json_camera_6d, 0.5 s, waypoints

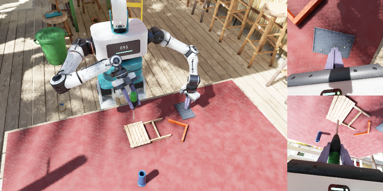R -47 50 1198, 39 90 21, 79 -44 44, 35. L 307 81 1550, -1 70 72, -63 -56 53, 2. Base. Camera 1186, 1 -69 -72
{"right": {"position": [-0.047, 0.050, 1.198], "rotation": [-0.483, 0.005, 0.875, 0.785, -0.439, 0.436], "gripper": 0.035}, "left": {"position": [0.307, 0.081, 1.550], "rotation": [-0.775, 0.447, -0.447, -0.632, -0.563, 0.532], "gripper": 0.002}, "base": [0.000, 0.000, 0.000]}

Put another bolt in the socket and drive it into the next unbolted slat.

{"right": {"position": [-0.041, 0.049, 1.199], "rotation": [-0.483, 0.006, 0.876, 0.785, -0.439, 0.436], "gripper": 0.000}, "left": {"position": [0.248, 0.088, 1.500], "rotation": [-0.751, 0.233, -0.617, -0.613, -0.591, 0.524], "gripper": 0.000}, "base": [0.000, 0.000, 0.000]}
